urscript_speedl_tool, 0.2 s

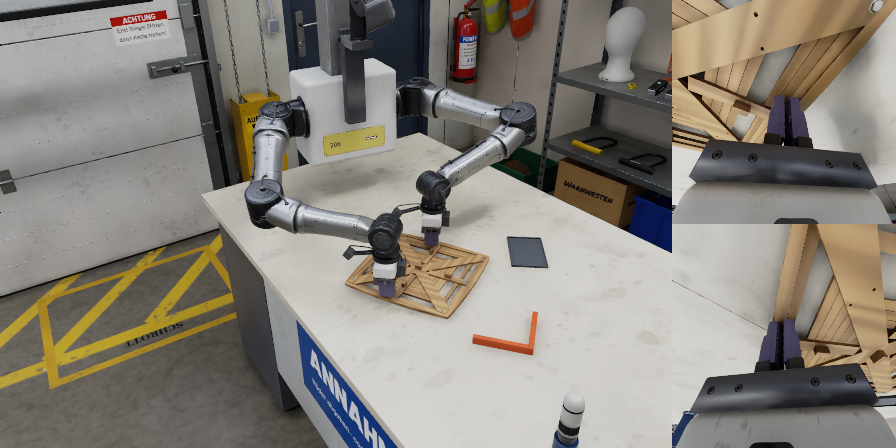R 77 869 1133, 1 100 0, 22 -1 98, 5. L 222 870 1358, 0 100 0, 22 0 98, 5. Base. Camera 896, -3 51 86, 100 6 0

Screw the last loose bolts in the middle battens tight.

speedl(in_tool([-0.006, 0.035, 0.001, 0.01, -0.01, 2.14]), a=5) # right
rq_move(239) # right
speedl(in_tool([-0.007, 0.034, 0.000, 0.00, -0.01, 2.15]), a=5) # left
rq_move(238) # left
set_base([0.000, 0.000, 0.00])
